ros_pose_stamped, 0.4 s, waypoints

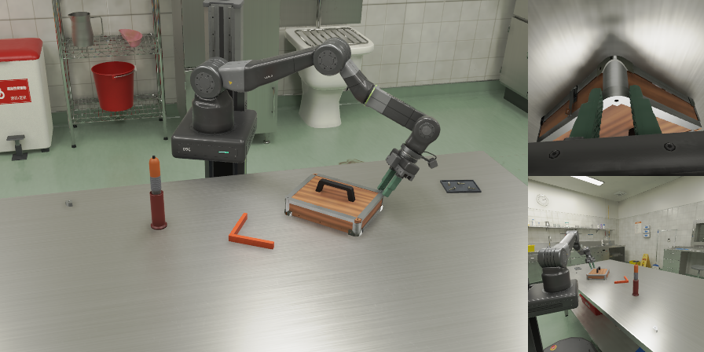R 338 596 62, 19 -47 -86, 93 37 0, 27. Base. Camera 2076 449 1005, -88 -11 -47, -14 99 1
pose: {position: {x: 0.3378, y: 0.5962, z: 0.0623}, orientation: {x: 0.539, y: 0.799, z: -0.148, w: 0.220}}
gripper: {position: 0.0274}
base: {forward: 0.0000, left: 0.0000, turn_left: 0.000}

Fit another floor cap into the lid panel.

pose: {position: {x: 0.3380, y: 0.5960, z: 0.0617}, orientation: {x: 0.536, y: 0.802, z: -0.148, w: 0.221}}
gripper: {position: 0.0424}
base: {forward: 0.0001, left: -0.0002, turn_left: 0.000}
